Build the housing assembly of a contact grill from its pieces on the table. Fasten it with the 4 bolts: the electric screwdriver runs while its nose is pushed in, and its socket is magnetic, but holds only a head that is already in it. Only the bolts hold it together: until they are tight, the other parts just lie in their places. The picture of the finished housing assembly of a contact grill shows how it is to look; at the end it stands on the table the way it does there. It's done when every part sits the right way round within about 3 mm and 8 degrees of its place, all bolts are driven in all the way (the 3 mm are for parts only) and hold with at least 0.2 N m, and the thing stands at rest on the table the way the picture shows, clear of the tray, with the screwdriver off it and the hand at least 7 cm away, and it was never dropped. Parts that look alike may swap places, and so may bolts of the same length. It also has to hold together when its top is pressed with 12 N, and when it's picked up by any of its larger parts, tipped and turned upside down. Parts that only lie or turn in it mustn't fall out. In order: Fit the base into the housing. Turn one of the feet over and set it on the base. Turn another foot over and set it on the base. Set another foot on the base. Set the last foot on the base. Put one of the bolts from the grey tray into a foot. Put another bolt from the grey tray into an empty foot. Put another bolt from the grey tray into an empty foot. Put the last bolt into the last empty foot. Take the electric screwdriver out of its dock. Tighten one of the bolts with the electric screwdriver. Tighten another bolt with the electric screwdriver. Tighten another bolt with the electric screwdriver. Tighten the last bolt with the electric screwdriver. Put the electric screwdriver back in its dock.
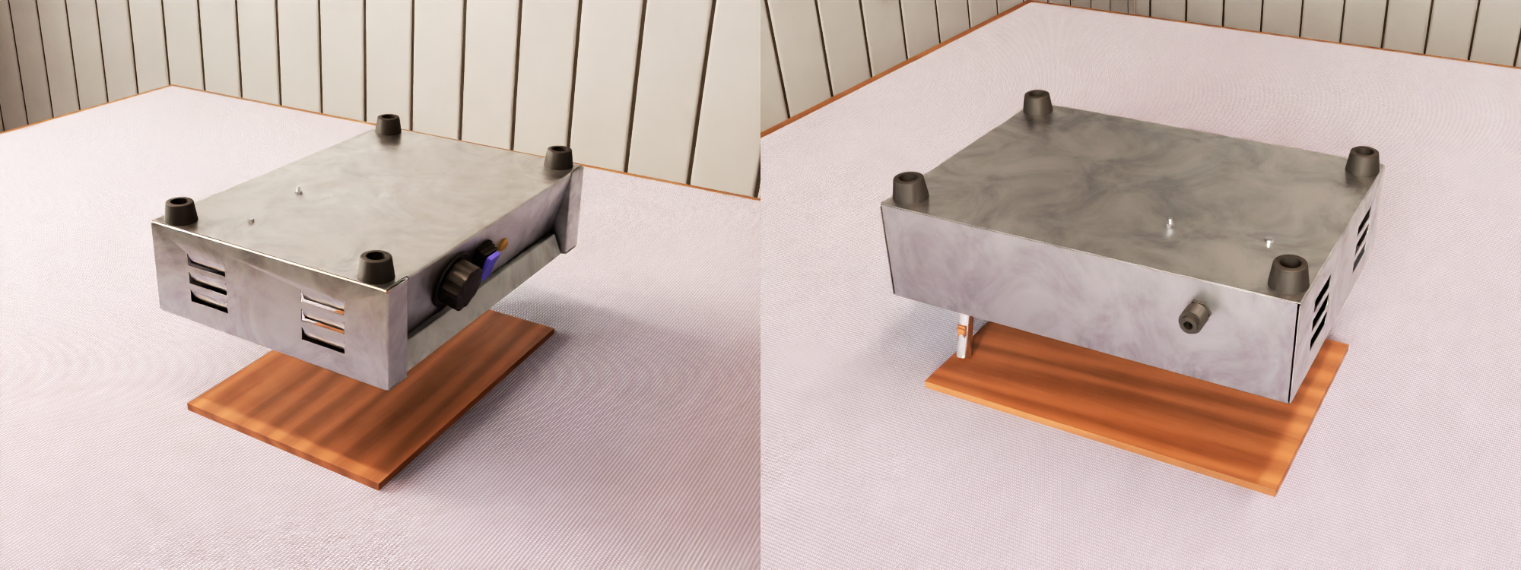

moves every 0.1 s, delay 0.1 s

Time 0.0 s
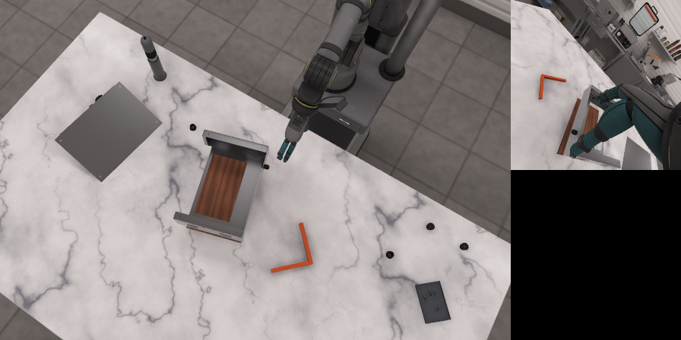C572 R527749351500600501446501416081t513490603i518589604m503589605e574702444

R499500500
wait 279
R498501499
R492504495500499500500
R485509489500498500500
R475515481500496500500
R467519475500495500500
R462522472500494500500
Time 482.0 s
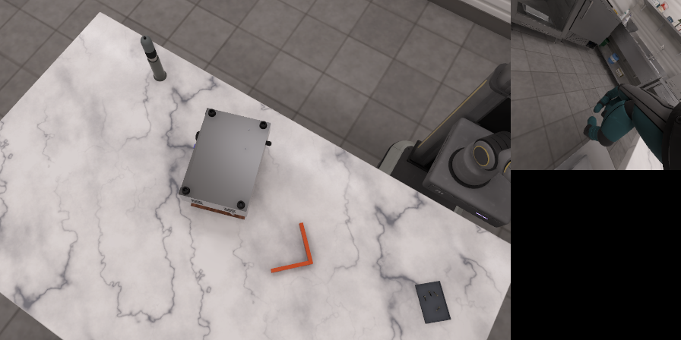C572 R702812200500600501494501400004t515528591i515551592m505536562e700763305

R477507515510520493500e491496500
R470508520513527491500
R463508525514534490500e483493501
R459509531515541491500e482493502
R454507536516547493500e480492503
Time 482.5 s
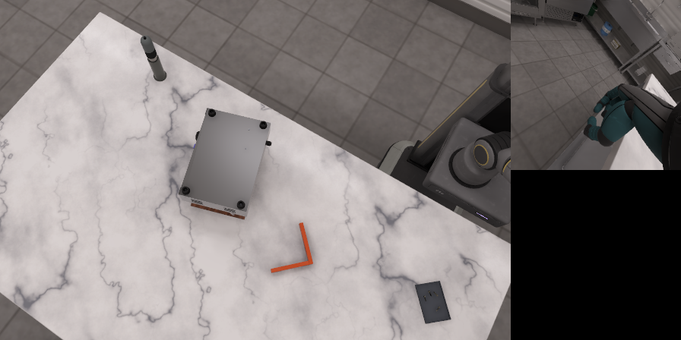C572 R692815208515598514463518409004t515528591i515551592m505536562e696761305

R450504539516552496500e481492503
R448501541514556500500e481491503
R447498544512557505500e481491504
R447494545510557509500e481492506
R449490544508555513500e482493506
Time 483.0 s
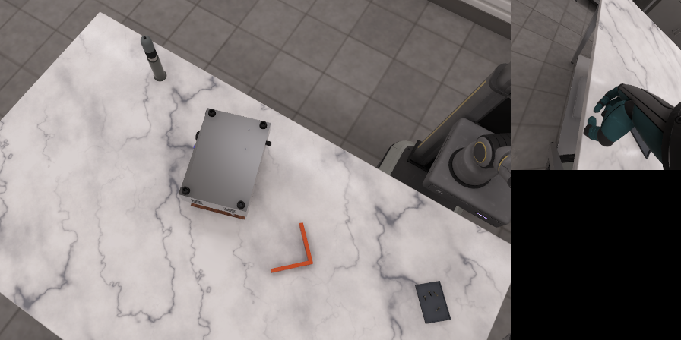C572 R670817225533593514412536470004t515528591i515551592m505536562e687757307

R452486542506551516500e483493505
R457484539505546518500e486494505
R463484535503540518500e488495505
R470485530502533517500
R476487524501525515500e492497504
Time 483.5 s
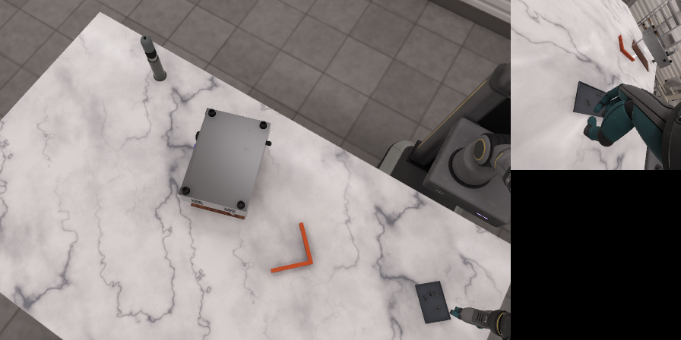C572 R649812243516599501412514546004t515528591i515551592m505536562e680753310

R484490516501517511500
R491494509500509506500
hold
hold
hold
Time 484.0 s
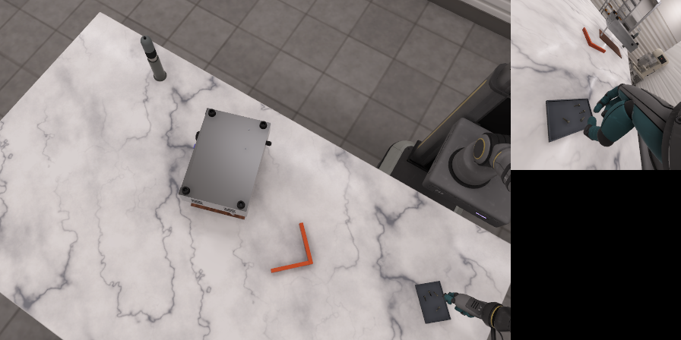C572 R642808250501600499426501567004t515528591i515551592m505536562e678752311

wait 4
R499501500
R499505500
R499511500
R499519501
R499524501
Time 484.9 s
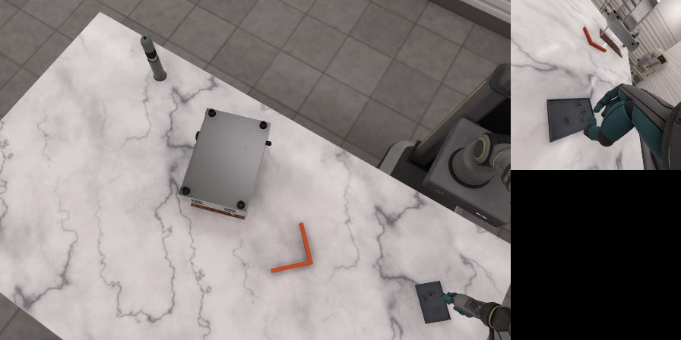C572 R642811250501600499426501567004t515528591i515551592m505536562e678752311

R499526500
R500525500
R500520500500500500500
R500513501
R499506500
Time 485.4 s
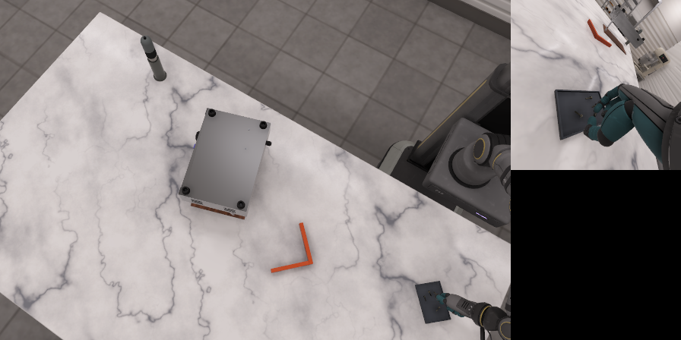C572 R642822250501600500426501567004t515528591i515551592m505536562e678754309

hold
hold
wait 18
R498502499500499500500
R496505497500497500500
R494507495500496500500
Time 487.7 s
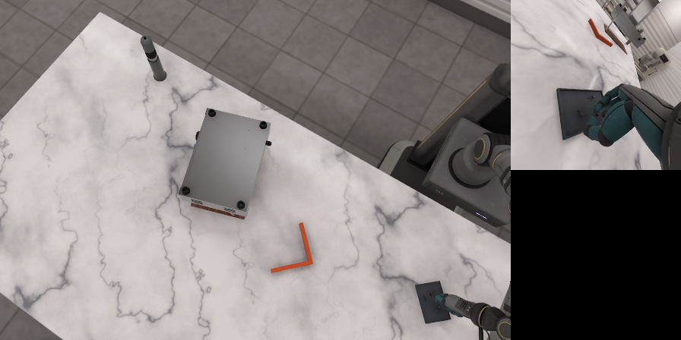C572 R641823249501600500425501566004t515528591i515551592m505536562e678755309

R493508494500496500500
R494508495500497500500
R496507497
hold
hold
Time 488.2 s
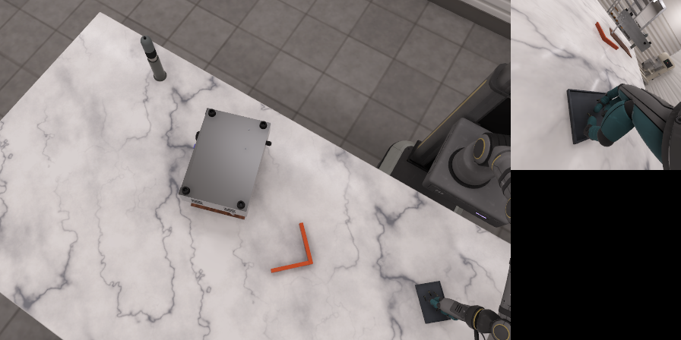C572 R639826247501600500422501563004t515528591i515551592m505536562e677758307

R500500500
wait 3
R499500500
R499503500
R499506500
R500506501
R500505501
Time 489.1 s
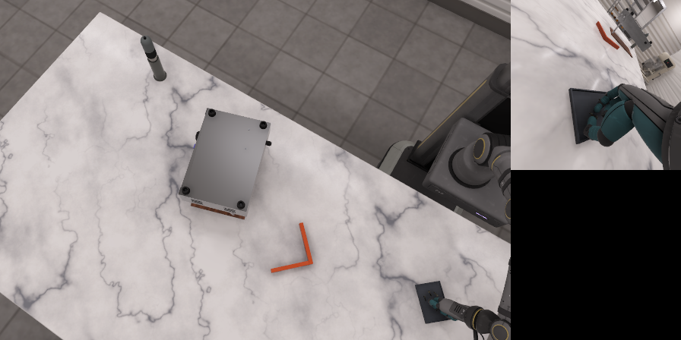C572 R639828247501600500422501563004t515528591i515551592m505536562e677759307

hold
Rt500503500i500497501
R500503500i500499500
Rt500504499i500497499m500500497
R500502500t500503499
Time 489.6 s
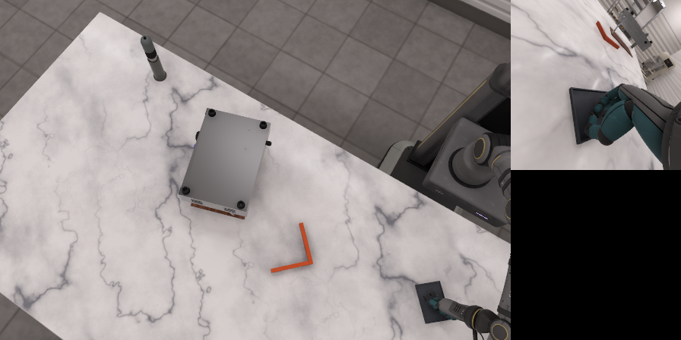C572 R639828247500600500422501563000t515530590i515550591m505536562e677759307

hold
Rm500500497
R500502500t500501500
Rt500501500i500499501m500500497
Rt500501500m500500497
Rt500501500
Rt500501500i500499500
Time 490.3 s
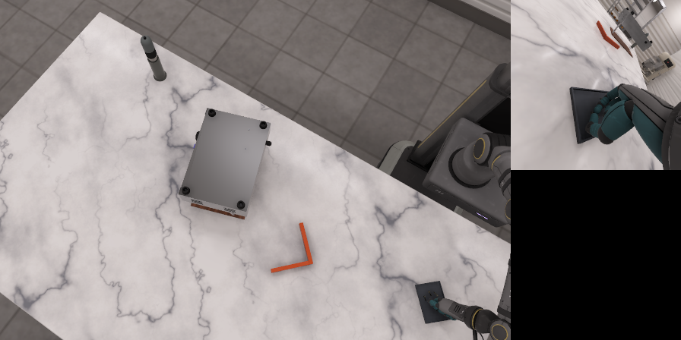C572 R639828247501600500422501563000t515533589i516548590m505537557e677759306

R500503500t500501500m500501499
Ri500499500
Rt500501500
hold
hold
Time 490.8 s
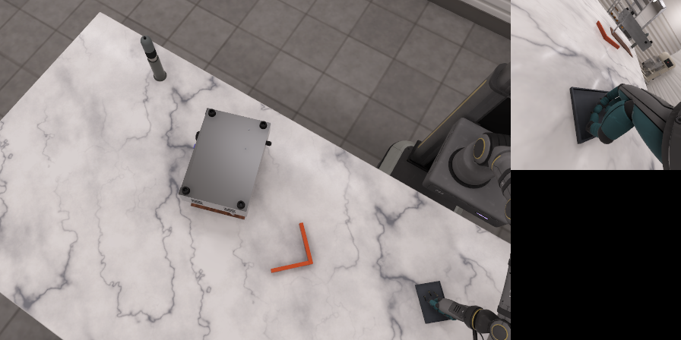C572 R639828247500600500422501563000t515534589i516547589m505537554e677759306

hold
hold
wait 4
Re514501497
hold
R500502500i500499501
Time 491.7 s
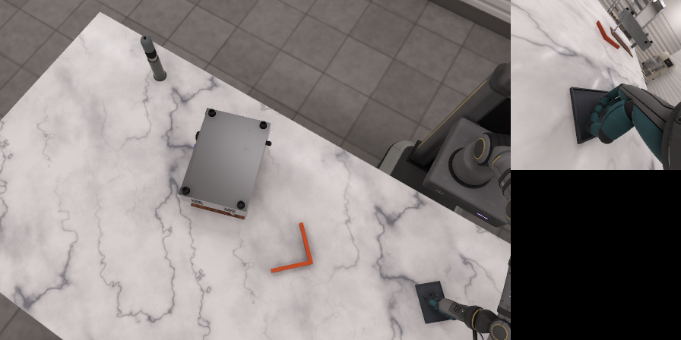C572 R639829247501600500422501563000t515534589i516546589m505538554e678759306

hold
Rt500501500
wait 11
R500501500
R500498500
R500495500i500499500
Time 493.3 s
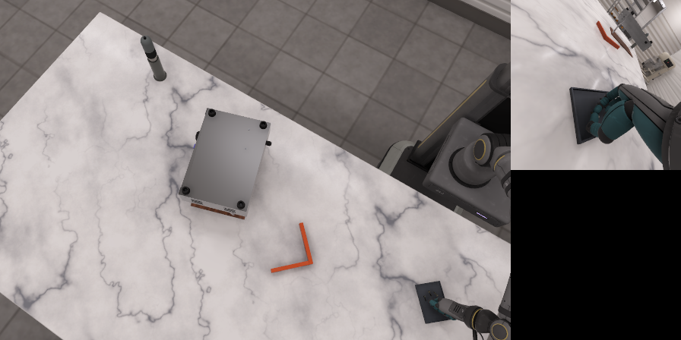C572 R639828247500600500422501563000t515534589i516546590m505538554e680759306

R500493500t500502500i500498500
R499493501
hold
Rt500502499i500497499
hold
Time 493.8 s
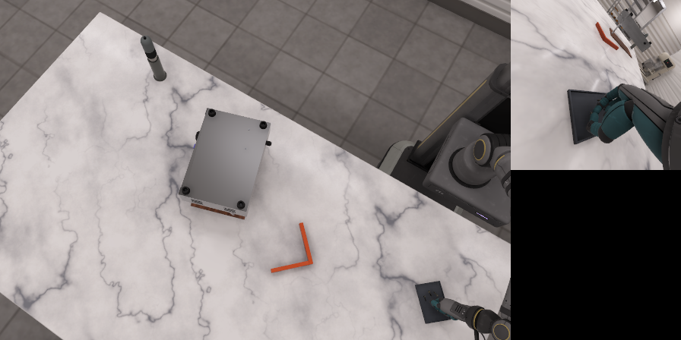C572 R639826247501600500422501563000t515535590i516546591m505538554e680758306

Rt500503499
Ri501497498
hold
hold
R500498500
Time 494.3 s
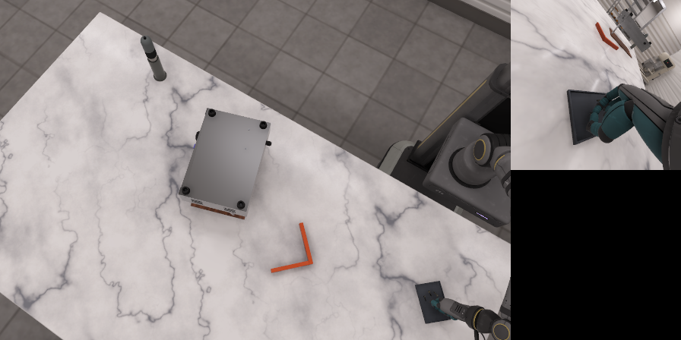C572 R639826247501600500422501563000t515535590i516546591m505538554e680758306

R500493500
R500488500
R499487501
R499488501
hold
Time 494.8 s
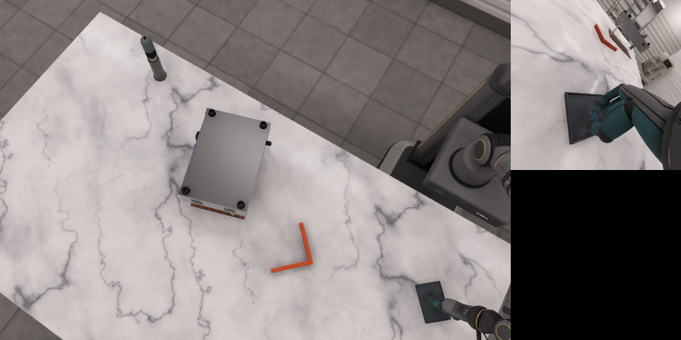C572 R639823247501600500422501563000t515535590i516546591m505538554e680757307

hold
R500499500
hold
hold
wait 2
B500496500
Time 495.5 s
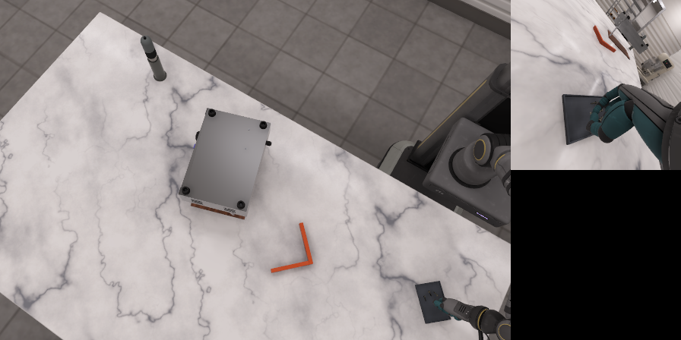C572 R639821247501600500422501563000t515535590i516546591m505538554e680756307

B500488500
B500477500
Ri500496498 B500467500
B500458500
B499451500
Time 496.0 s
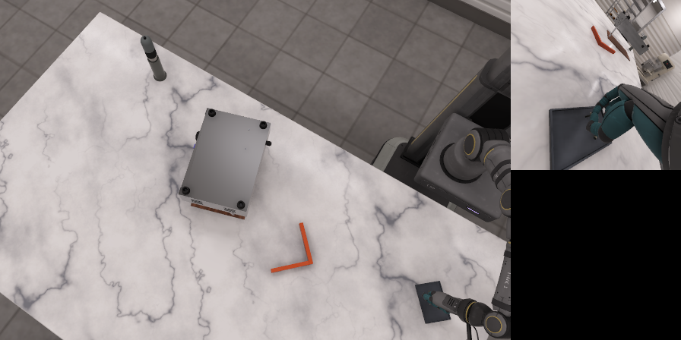C572 R630821253501600500422501563000t515535590i516546591m505538554e673756312

Rt501503499 B499444500
B499438500
B500433499
B500430499
B500429500
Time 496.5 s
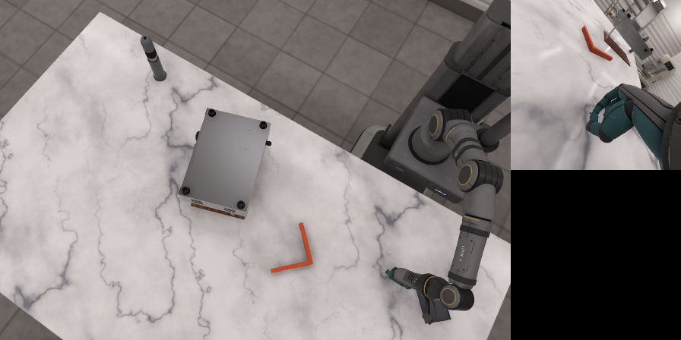C572 R607821268501600500422501563000t515535590i516546591m505538554e648756328

B499429500
B499430500
B499432500
B500436500
B500442500
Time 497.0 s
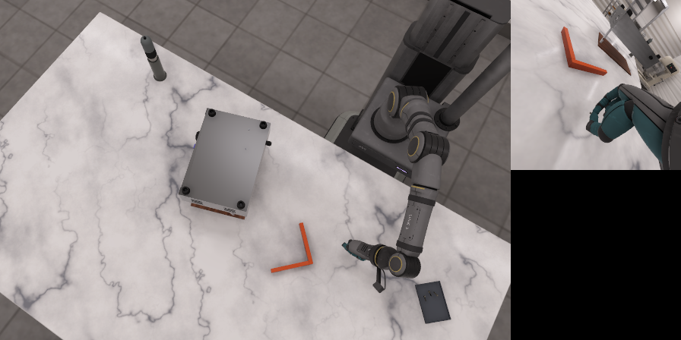C572 R573821290501600500422501563000t515535590i516546591m505538554e617757348

B500449500
B499457500
B500466500
B500475500
Rt500502499 B500485499
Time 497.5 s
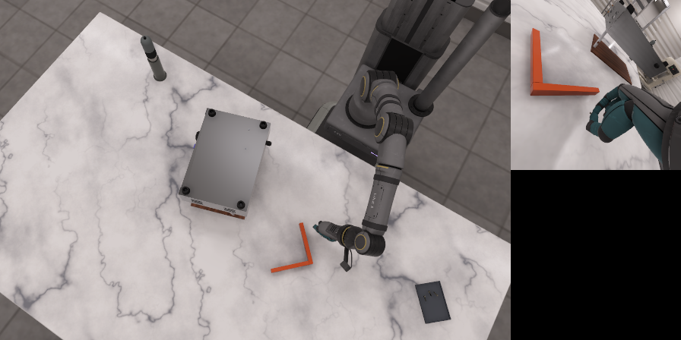C572 R554821303501600500422501563000t515535590i516546591m505538554e596756362

hold
hold
hold
hold
hold
hold
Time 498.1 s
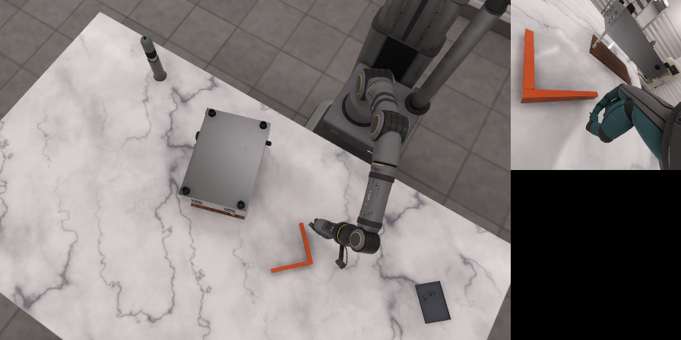C572 R552821304501600500422501563000t515535590i516546591m505538554e593756364

hold
hold
Ri501496497
hold
hold
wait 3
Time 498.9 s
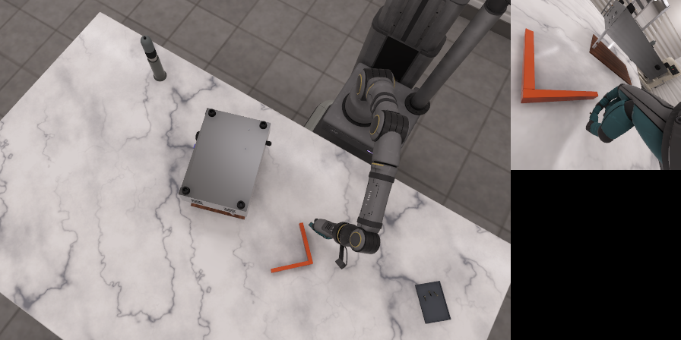C572 R552821304501600500422501563000t515535590i516546591m505538554e593757364

hold
hold
hold
R497497501500499500500t500503498
R491492503500497500500t500503498i500499500
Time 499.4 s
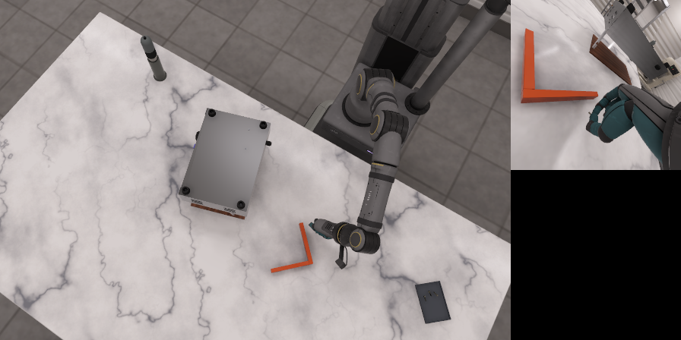C572 R552821304501600500422501563000t515535590i516544590m505538554e593756364

R483484506501493499500
R474475509502489499500
R467469511502486499500t500503499
R463466512502485499500
R462466512502485499500
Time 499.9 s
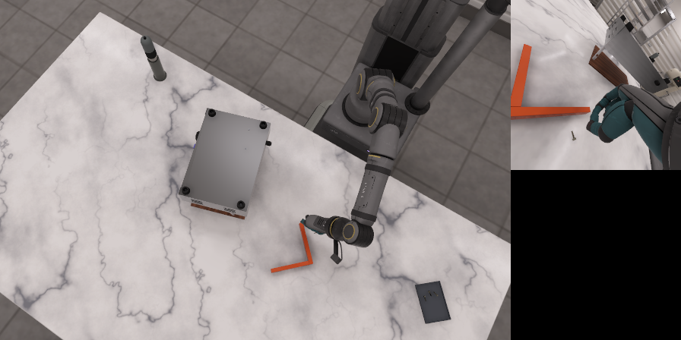C572 R543813307502600502415500553000t515536590i516544590m505538554e591752368

R462466512503485499500
R462466512503485499500
R463466512502485499500
R463466512502485500500
R463466512502485500500
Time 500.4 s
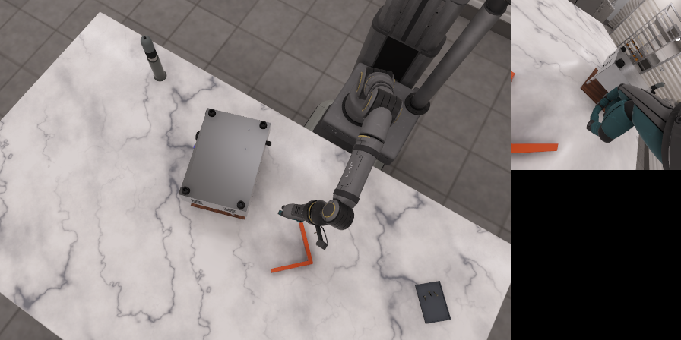C572 R528799312503600506406501533000t515536590i516544590m505538554e585746375

R462466512503484500500
R461467512503484500500
R459470513503483500500
R456477514503482500500
R454486515503481500500
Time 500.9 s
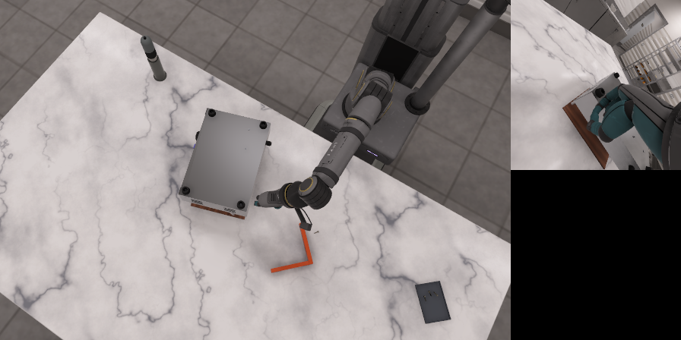C572 R509783318501599511400500506000t515536590i516545590m505538554e578744379

R455498514503482500500
R463506512503485500500
R477510507502490500500
R490508504
hold
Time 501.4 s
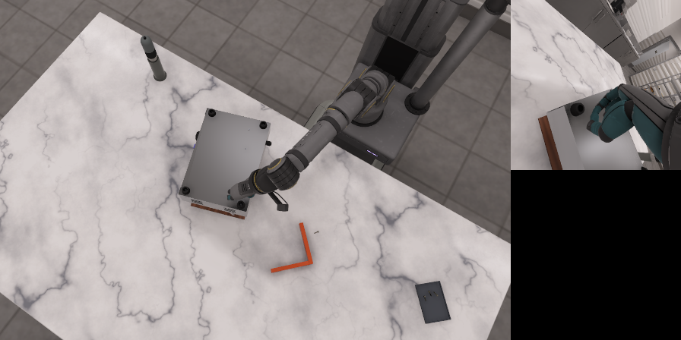C572 R491781324498599516402501481000t515536590i516545590m505538554e570747382

hold
R500500500
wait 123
Ri500497499
R501497500t501508495i501493496m500500501
R503492499499502500500t503513491i503488492
R514489496498509500500t502511493i502490494
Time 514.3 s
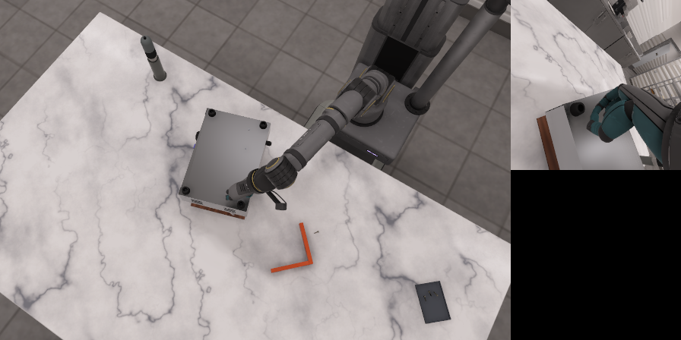C572 R491782325498599516402501480000t515536590i516544590m505538554e570746382

R528489492498518500500t501504497i501495498m500501503
R541497489497526500500t500495500i499503501m500499506
R549508488497531501500t500497500i500502501m500499504
R549520488497531501500t500493501i499507501m500500502
R547528489497529501500t500498501i500502501m500500502
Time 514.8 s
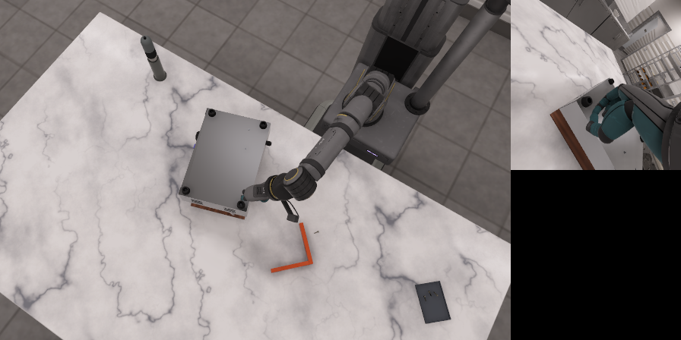C572 R504780321501599512400500508000t515533590i516545591m506537560e576746378

R543534490498527501500t500495500i499505500
R541535490498527501500t500497500
R540536489498526501500m500500501
R540535489497526501500
R541535490498525501500
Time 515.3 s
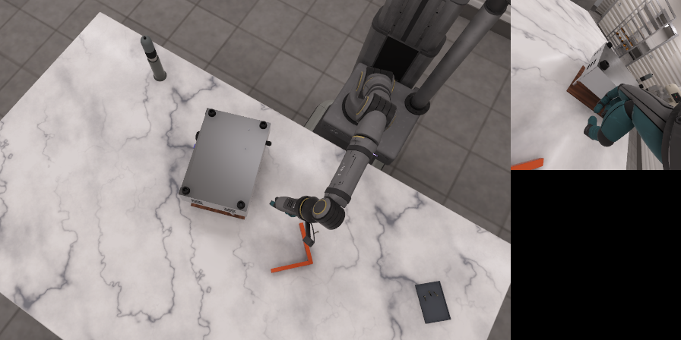C572 R522793316503600507412499547003t515528590i515551591m506537562e583750371

R541535490498525501500
R541535490498525501500
R541534490498526502500
R540534490498525502500
R537533490498523502500
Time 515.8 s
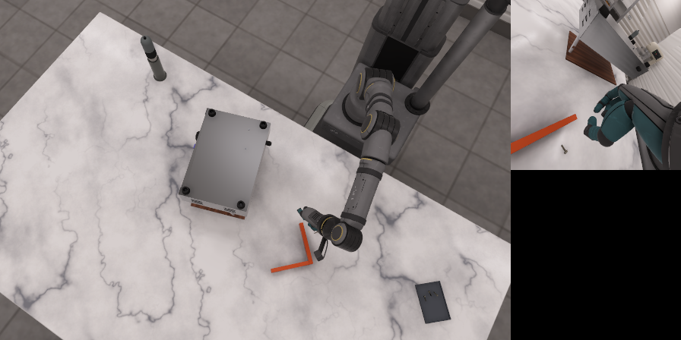C572 R543811310502600502440500580004t515528590i515551591m506537562e588759363

R527527493499517501500
R515519496499510500500
R506511499500505500500
hold
hold
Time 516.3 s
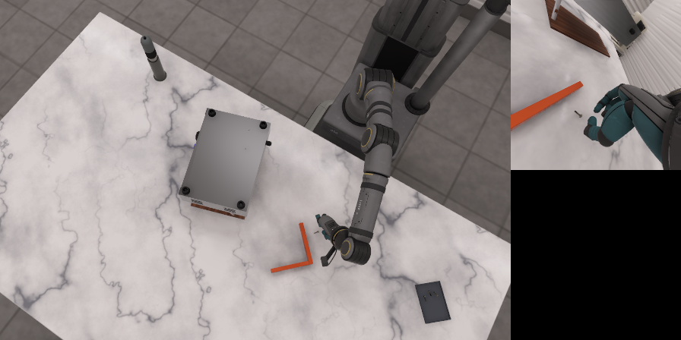C572 R555822307500600500462500592004t515528590i515551591m506537562e589768359

hold
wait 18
R497501500
R494504499499502499500
R491507497499503499500
R490508496500503500500
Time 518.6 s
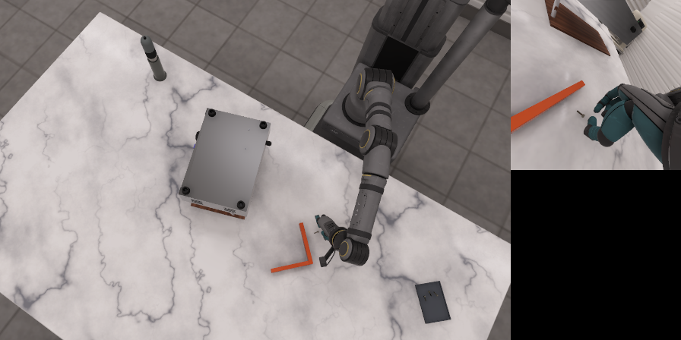C572 R553824307500600499463501593004t515528590i515551591m506537562e589769358

R491509497500503500500
R493509498
R496507499
hold
hold
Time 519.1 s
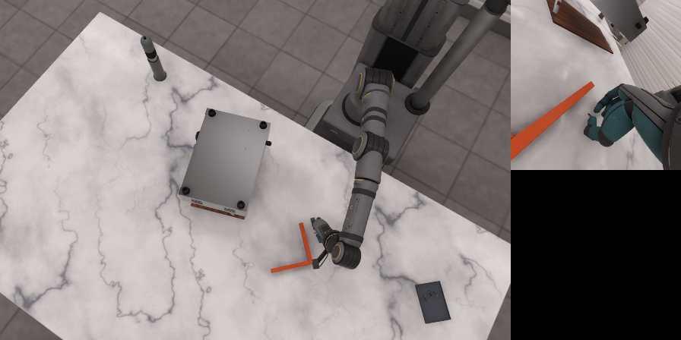C572 R551827305500600499467501594004t515528590i515551591m506537562e585777357

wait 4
R500502501
R501505501
R501506500
R500504500
R500504500
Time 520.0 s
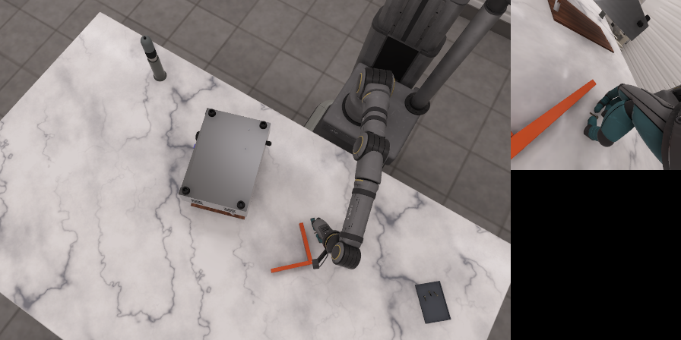C572 R551829306500600499467501594003t515528590i515551591m506537562e585776357

Rt500501500i500500501
hold
Rt500503499i500498500m500500499
R500503500t500504499m500500497
Ri500498500
R500502499m500500497
Ri500498500m500500497
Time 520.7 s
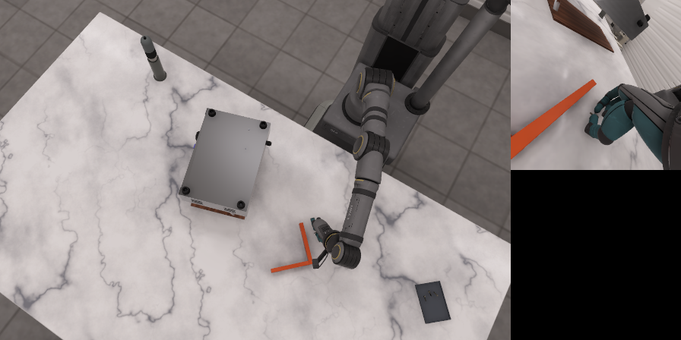C572 R551829306500600499467501594000t515532589i515550590m506537559e585776357

Rt500501500
Rm500500497
Ri500498500
Rt500501500m500500498
hold
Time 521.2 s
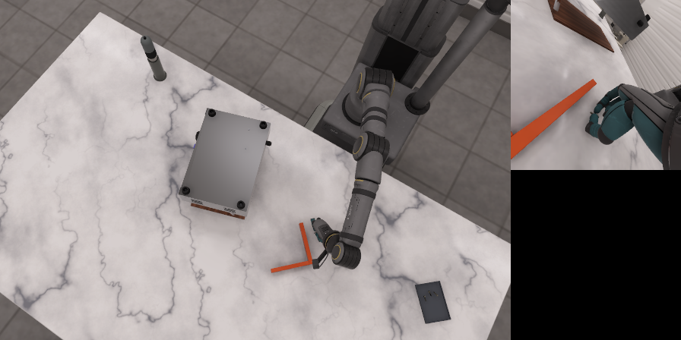C572 R551829306500600499467501594000t515533589i515549590m506537555e585777357

Rt500501500
R499502500
R499503500t500501500i500498501
hold
hold
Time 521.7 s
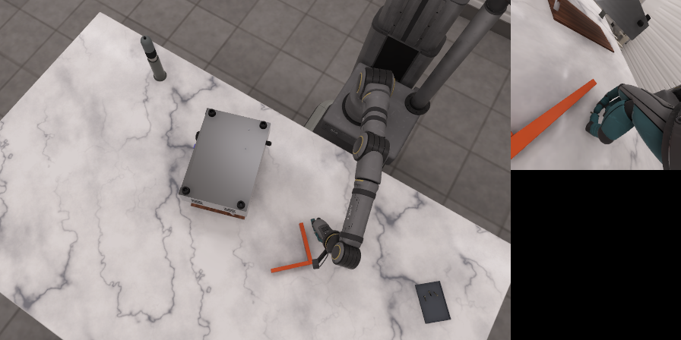C572 R551829306500600499467501594000t515534589i516548590m506537555e585777357

Rt500501500
R500502499
Rt500501500
R500503499i500498500
Rt500501500
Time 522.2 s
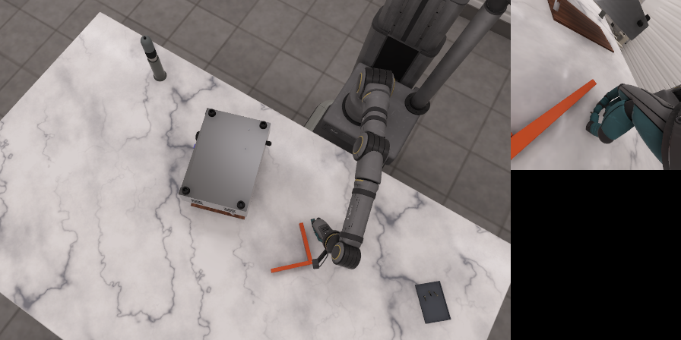C572 R551829306500600499467501594000t515534589i516547590m506537555e585777357

hold
hold
hold
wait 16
Rt500501499
hold
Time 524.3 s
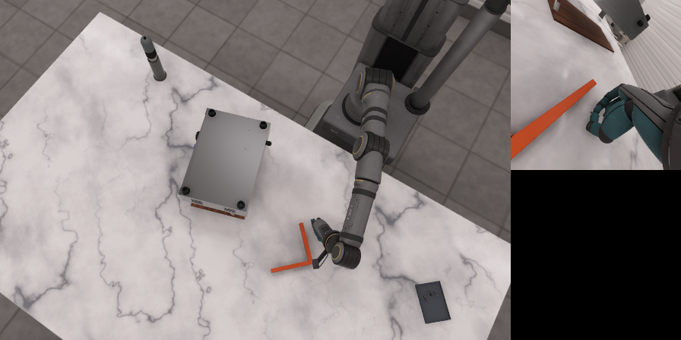C572 R551829306500600499467501594000t515535589i516547590m506537555e585777357

hold
Rt500501500
hold
hold
hold
